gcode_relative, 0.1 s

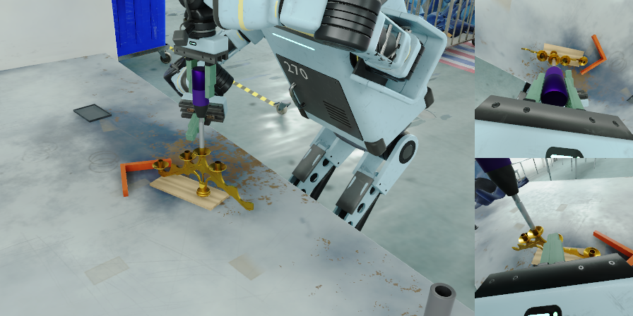R 488 23 897, 71 62 -34, 66 -76 0, 0. L 493 90 1034, 2 0 -100, 35 -94 0, 36. Base. Camera 1000 1012 1442, -48 -73 -48, -84 54 1

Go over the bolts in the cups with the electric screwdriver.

T1 G91 G1 X0.0 Y0.0 Z0.0 A0.0 B0.0 C0.0 S0.2
T2 G91 G1 X0.0 Y0.0 Z0.0 A0.0 B0.0 C0.0 S0.3
